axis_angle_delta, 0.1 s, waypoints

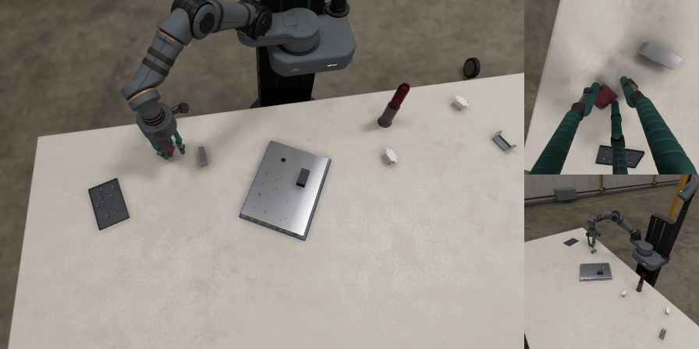R 378 -475 26, 0 0 -100, 31 95 0, 49. Base. Camera 934 -238 1002, -40 4 -92, 14 99 -2

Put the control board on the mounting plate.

position: 0.5 0.3 0.8; rotation: 0.59 -0.79 0.17 0.4; gripper: 4.1
base: 0.0 0.0 0.0
